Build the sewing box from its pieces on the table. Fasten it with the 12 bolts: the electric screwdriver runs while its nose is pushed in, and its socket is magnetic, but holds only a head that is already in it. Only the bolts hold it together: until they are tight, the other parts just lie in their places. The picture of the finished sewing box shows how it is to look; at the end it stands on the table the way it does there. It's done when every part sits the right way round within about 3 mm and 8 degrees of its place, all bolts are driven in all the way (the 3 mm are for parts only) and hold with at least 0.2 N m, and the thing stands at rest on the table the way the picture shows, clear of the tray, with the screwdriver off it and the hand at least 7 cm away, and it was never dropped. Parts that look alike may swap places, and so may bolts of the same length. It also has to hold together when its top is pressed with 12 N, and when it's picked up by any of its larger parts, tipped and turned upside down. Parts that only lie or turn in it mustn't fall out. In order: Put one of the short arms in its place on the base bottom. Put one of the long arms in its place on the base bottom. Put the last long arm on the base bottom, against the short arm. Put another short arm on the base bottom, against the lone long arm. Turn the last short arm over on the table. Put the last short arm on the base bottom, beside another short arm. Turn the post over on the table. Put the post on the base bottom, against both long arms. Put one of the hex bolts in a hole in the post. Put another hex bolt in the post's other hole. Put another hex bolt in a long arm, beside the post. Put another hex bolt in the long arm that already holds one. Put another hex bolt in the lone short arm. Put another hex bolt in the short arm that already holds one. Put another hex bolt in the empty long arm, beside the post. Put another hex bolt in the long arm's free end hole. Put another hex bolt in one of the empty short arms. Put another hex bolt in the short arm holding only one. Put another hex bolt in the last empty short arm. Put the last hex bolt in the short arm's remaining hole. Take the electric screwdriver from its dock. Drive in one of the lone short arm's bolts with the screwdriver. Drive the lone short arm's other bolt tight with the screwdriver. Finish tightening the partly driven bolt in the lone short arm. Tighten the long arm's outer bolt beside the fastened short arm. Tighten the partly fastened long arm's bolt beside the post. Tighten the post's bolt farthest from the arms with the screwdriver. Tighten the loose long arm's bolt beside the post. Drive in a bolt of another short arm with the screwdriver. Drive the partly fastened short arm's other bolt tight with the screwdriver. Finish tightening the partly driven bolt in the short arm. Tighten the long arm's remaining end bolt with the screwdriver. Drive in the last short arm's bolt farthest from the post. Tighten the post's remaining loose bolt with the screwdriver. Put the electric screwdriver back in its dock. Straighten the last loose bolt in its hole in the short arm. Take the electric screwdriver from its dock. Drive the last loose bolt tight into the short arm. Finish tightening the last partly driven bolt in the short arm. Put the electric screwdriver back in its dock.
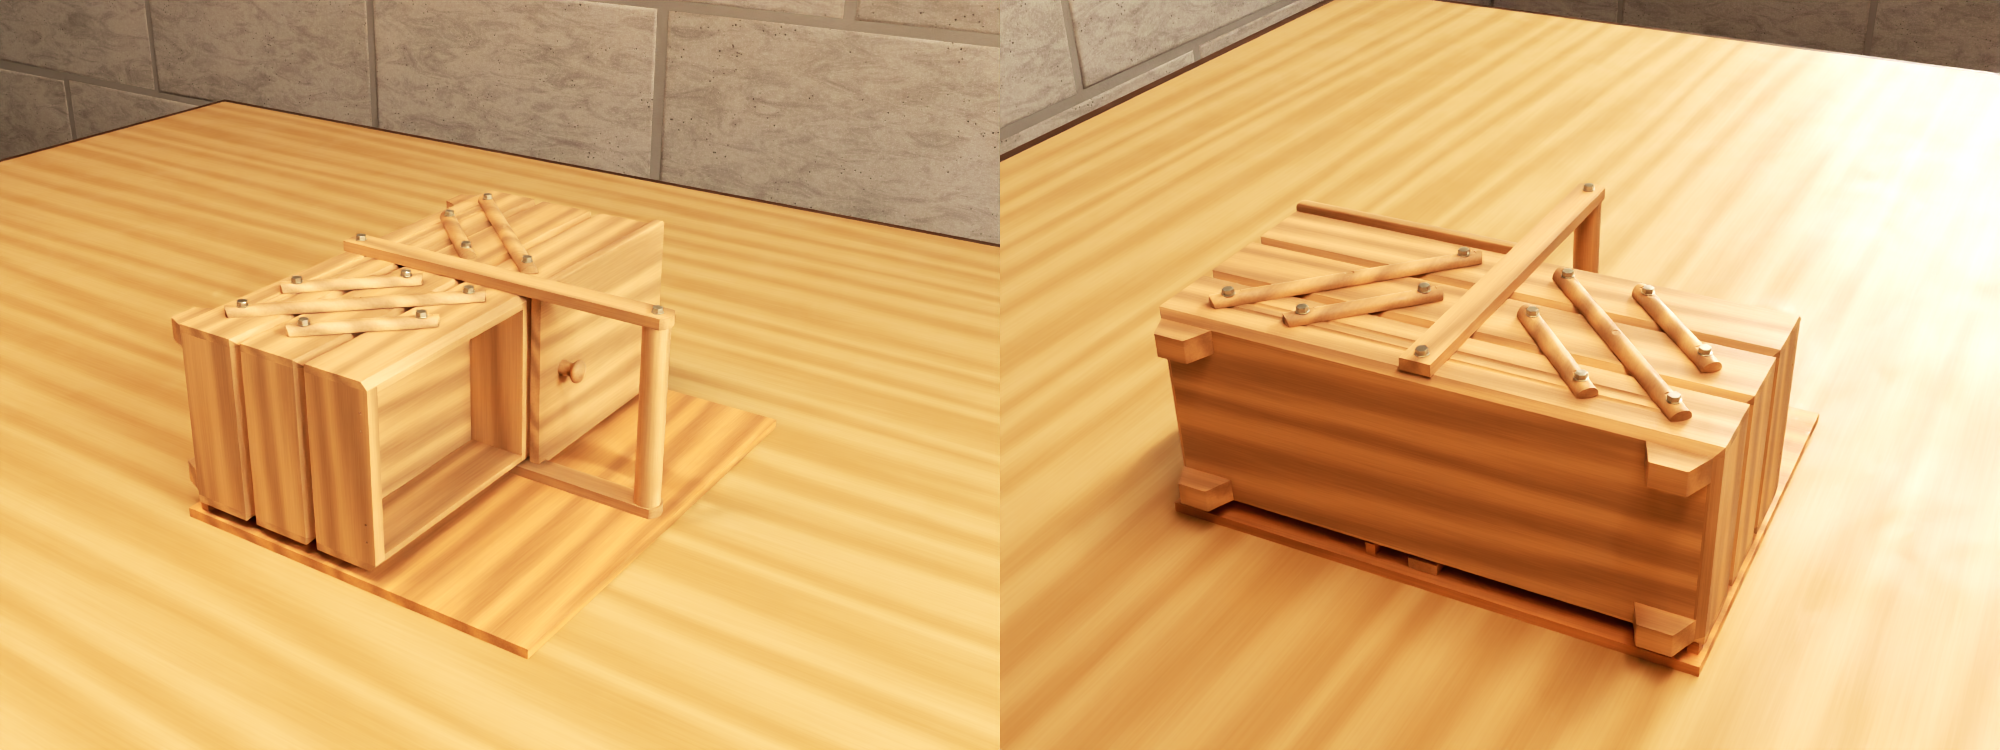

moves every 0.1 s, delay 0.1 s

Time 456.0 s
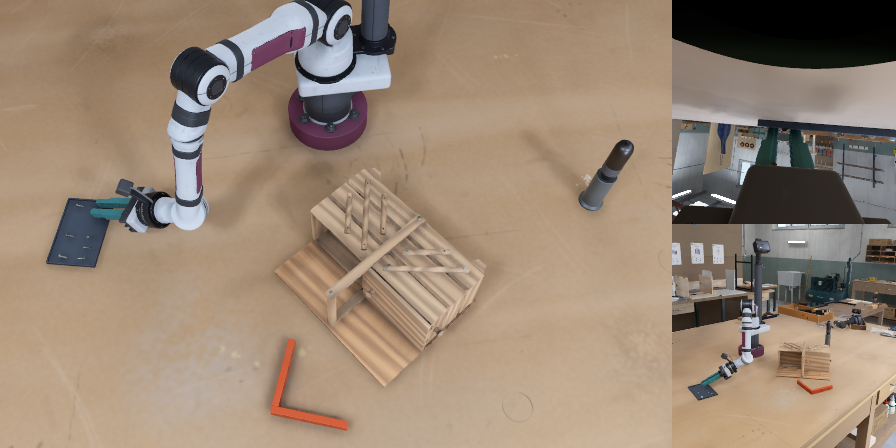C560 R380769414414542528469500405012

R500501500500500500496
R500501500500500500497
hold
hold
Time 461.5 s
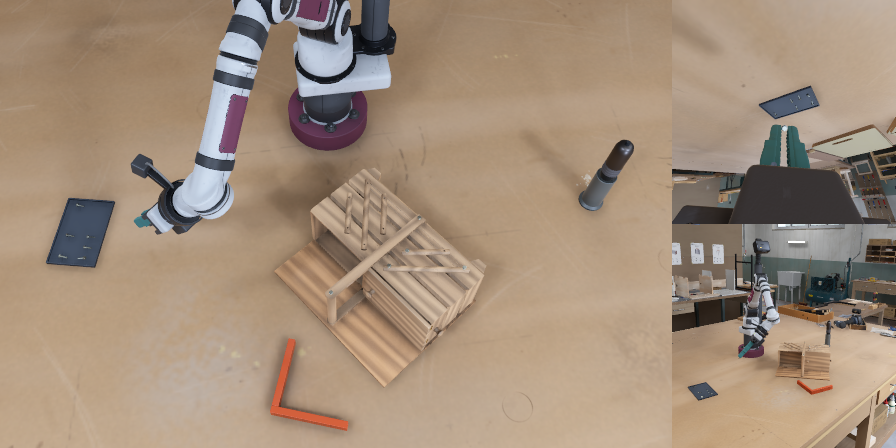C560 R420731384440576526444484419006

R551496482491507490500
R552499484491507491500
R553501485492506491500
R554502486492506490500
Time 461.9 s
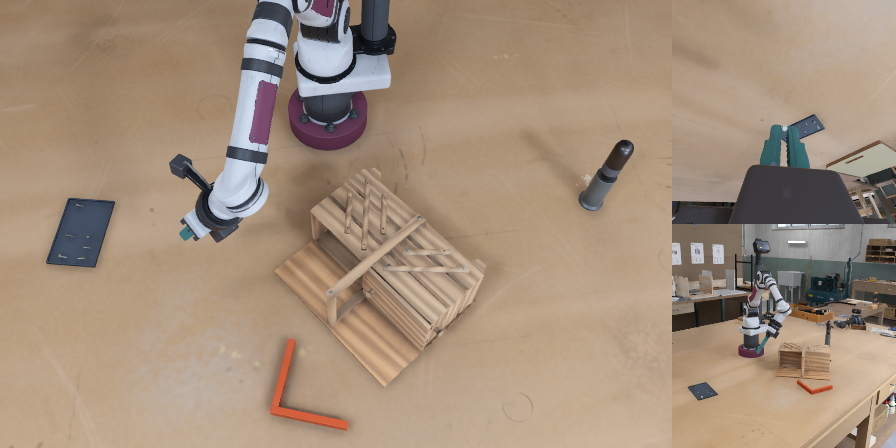C560 R445728376454587520433481428006

R554502487491507490500
R554502487491507491500
R554501488492506491500
R555501489492506490500
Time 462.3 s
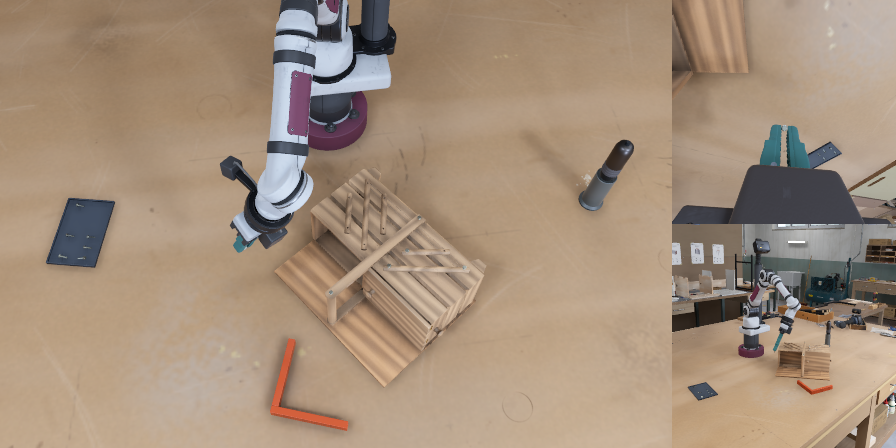C560 R468729370467594512425481437006

R556501490491507490500
R556501491491507490500
R555501494491507490500
R555501497491506490500
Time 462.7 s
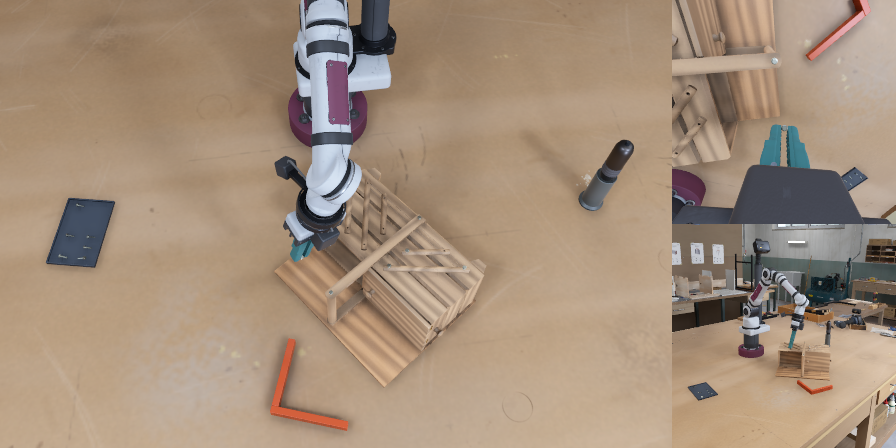C560 R492729366480598503417484447006

R556500500491506490500
R556500503492507490500
R555500506492507490500
R555500508491506490500
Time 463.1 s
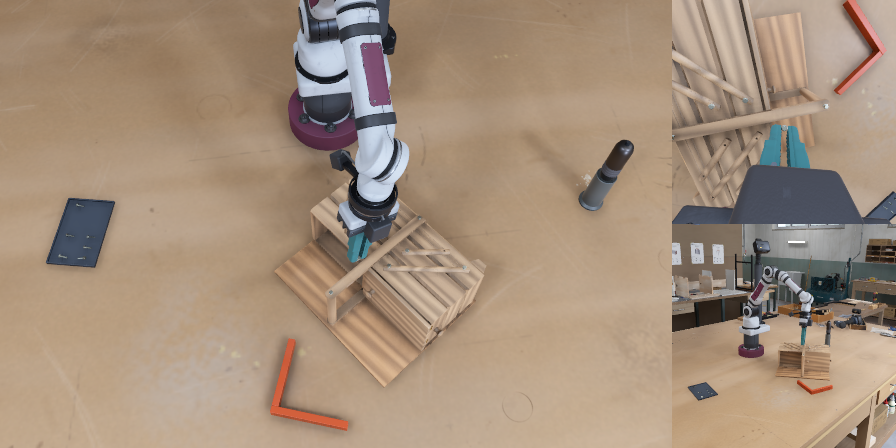C560 R515729367492599491410489457006

R554500511491506490500
R552500514492506490500
R547503513493505490500
R540506511494504492500
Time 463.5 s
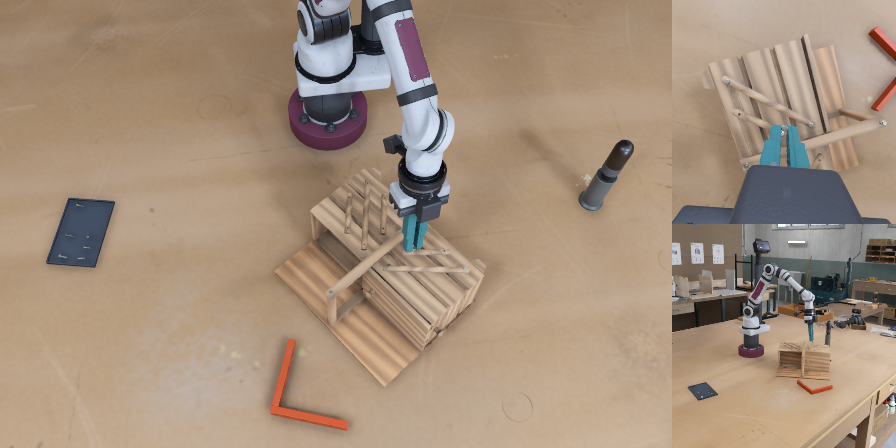C560 R538730372503598478406495467006

R526511507497503495500
R513514503499502497500
R505511501
hold
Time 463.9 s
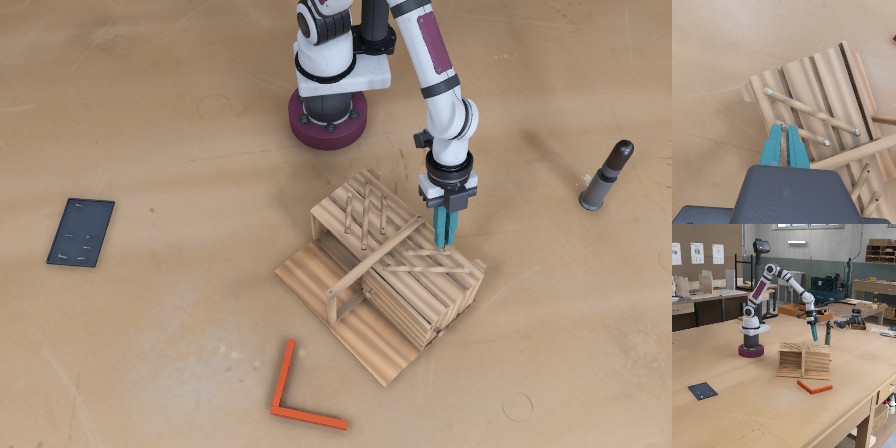C560 R547734374507596474404499471006

hold
hold
hold
hold
hold
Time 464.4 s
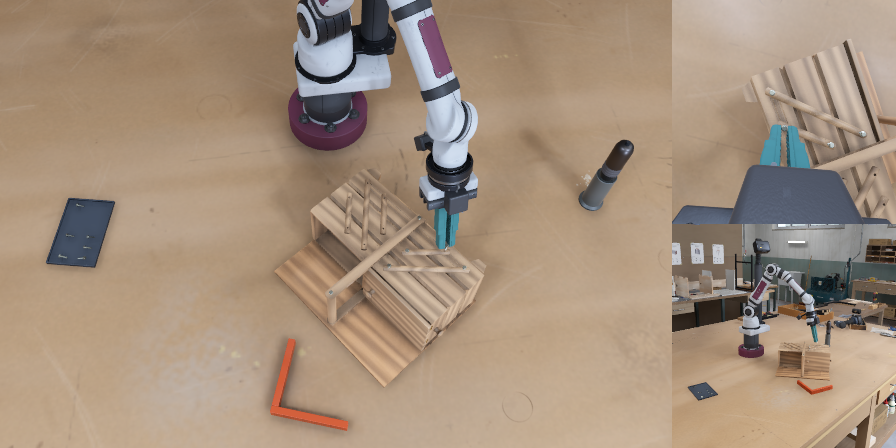C560 R547735374508596474404499471006

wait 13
R500501500
R499504501
R499505501
hold
hold
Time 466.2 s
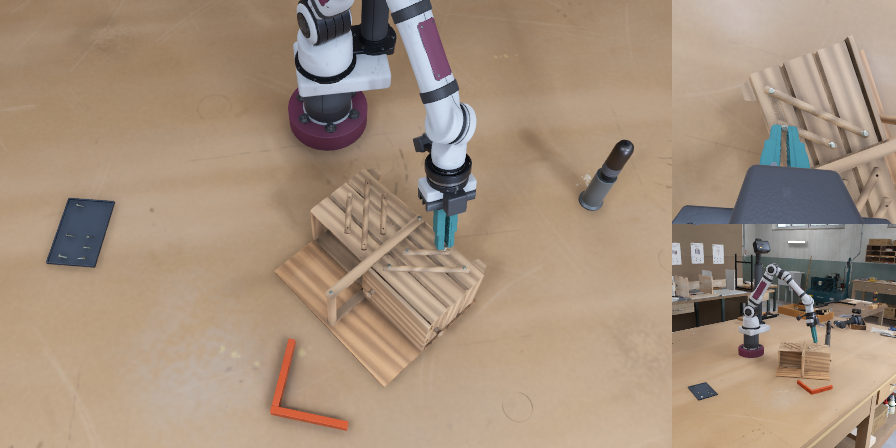C560 R547736374507596474404499471006

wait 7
R500501500
hold
R500502500
R500502500
R500502500
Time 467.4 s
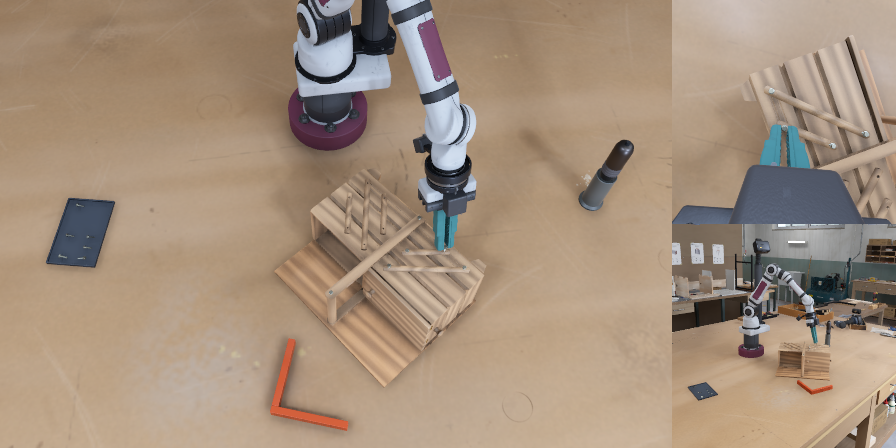C560 R547737374507596474404499471006

R500503500
R500503500
R500502500
R500501500
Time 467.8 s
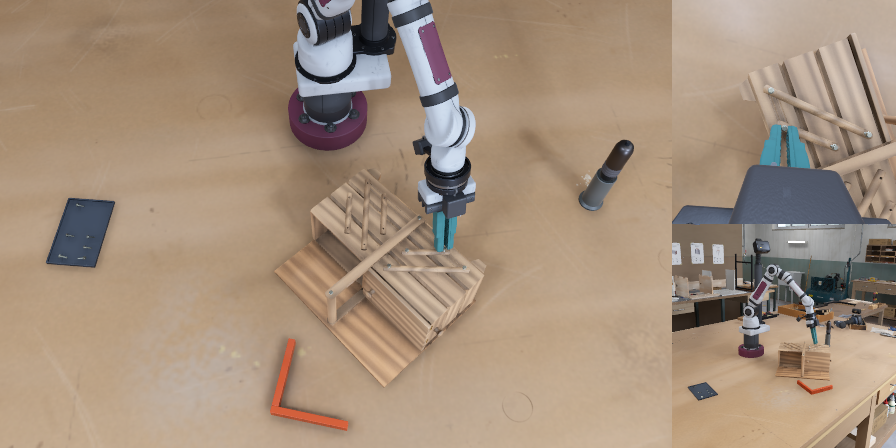C560 R547738374507596474404499471006

R500501500
hold
hold
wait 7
R501500499
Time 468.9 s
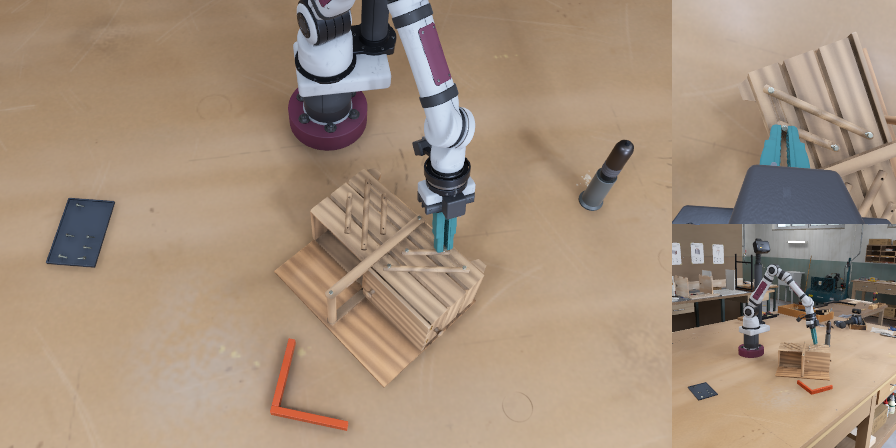C560 R547738374507596474404499471006

hold
hold
R500500500500500500506
hold
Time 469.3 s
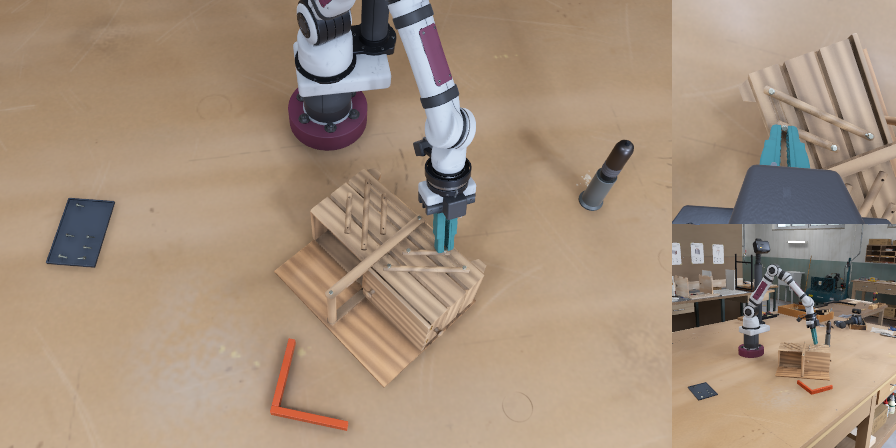C560 R547738374507596474404499471006

hold
hold
hold
hold
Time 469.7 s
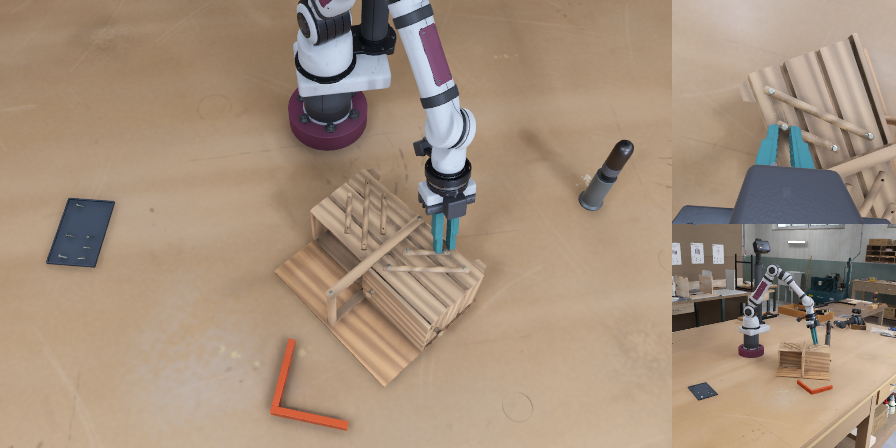C560 R547738374507596474404499471012

hold
hold
hold
hold
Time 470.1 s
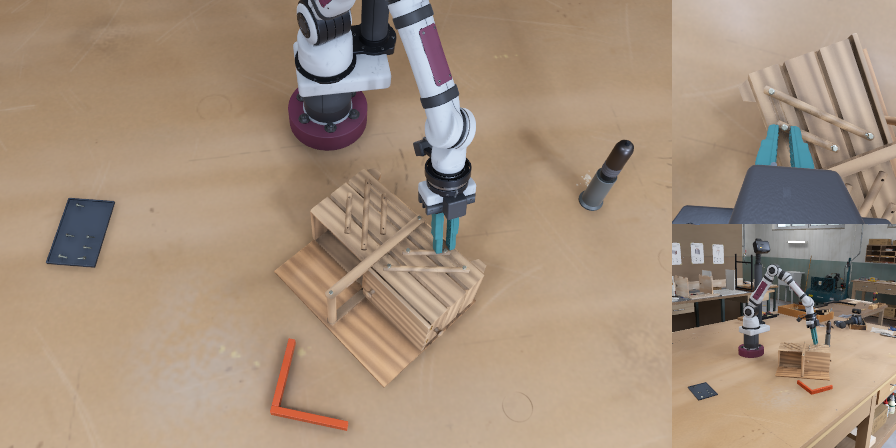C560 R547738374507596474404499471012

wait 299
R500499500
R500494500
R498489500500500500540
R490486497500504499540
R479486494500508499540
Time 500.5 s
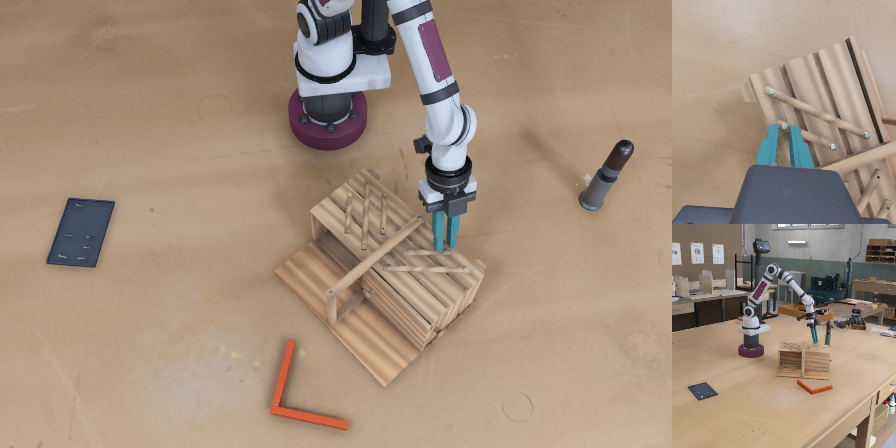C560 R546735374508596474404500471022

R465491490501513499540
R455497486502517498527
R451500485502518498500
R451501487502518499500
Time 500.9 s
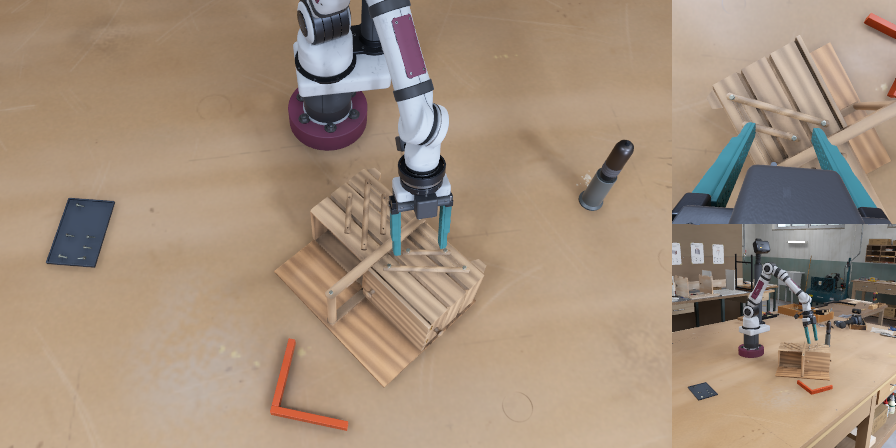C560 R530732369506596474400504491070

R450501489502519499500
R449501491502519499500
R449501493502519499500
R449500496501519499500
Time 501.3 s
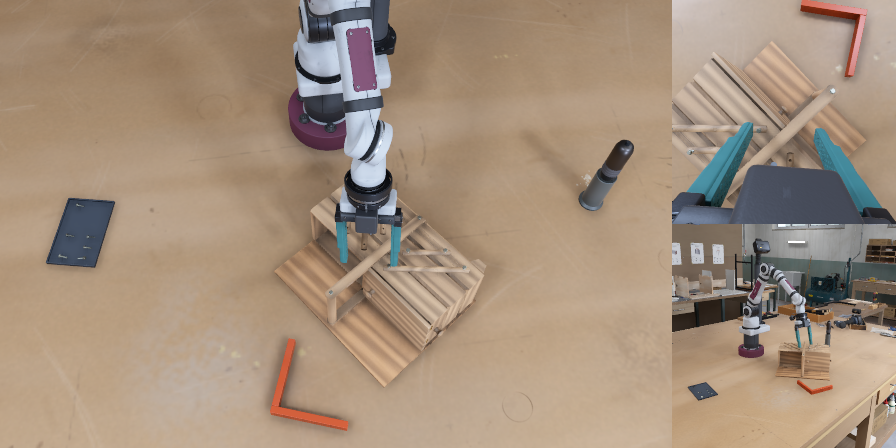C560 R512732365503597476401506515070

R449500499501519499500
R449501502502519499500
R448501505502519499500
R448500507502519500500
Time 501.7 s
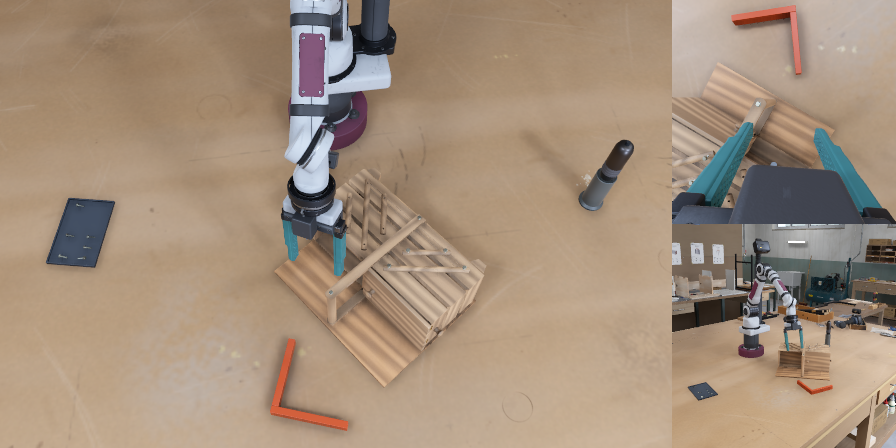C560 R487732364499598479411509545070

R449500507502519500500
R449501508502519499500
R448501510502519499500
R448500510502519499500
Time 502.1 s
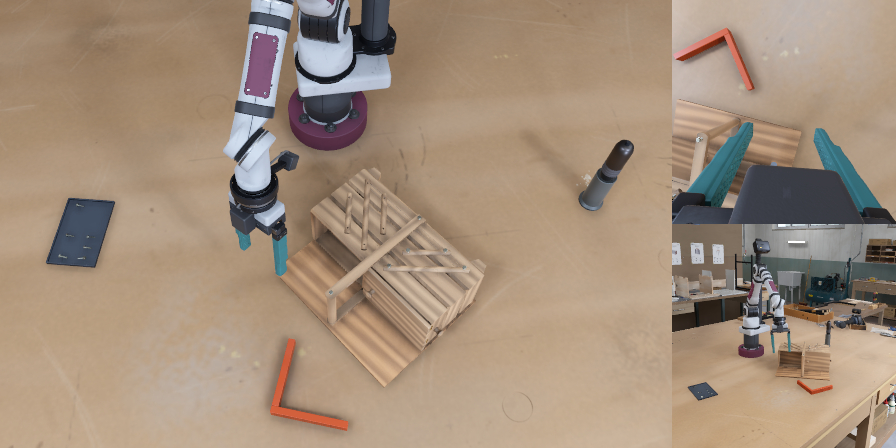C560 R468732367497598482425510566070

R448500509502519499500
R448500510503518499500
R449501512503518499500
R450504513502519499500
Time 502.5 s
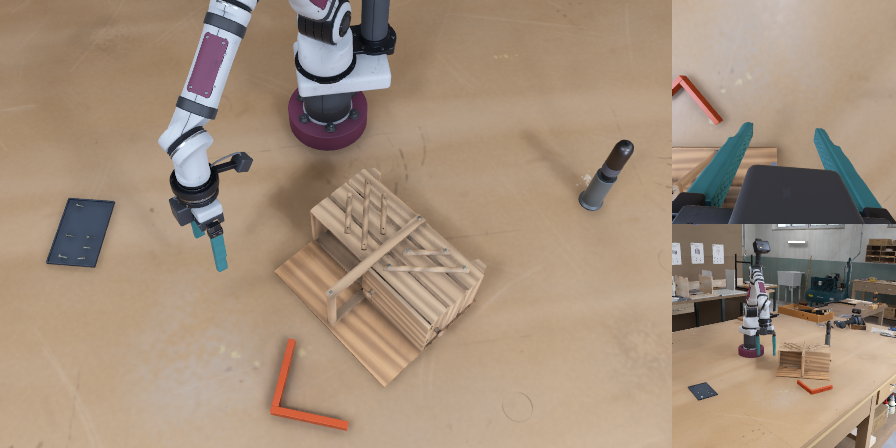C560 R443732372496599487449509586070

R453508515502519500500
R456511517502519500500
R458514519502519499500
R460517520502518499500
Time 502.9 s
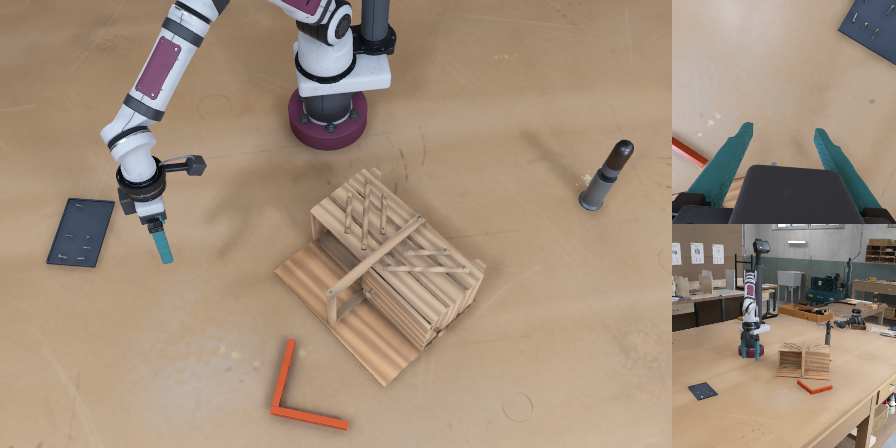C560 R423736378496600491475508597070

R462521523502518499500
R463524525502519499500
R464527525502519499500
R465529525502519499500
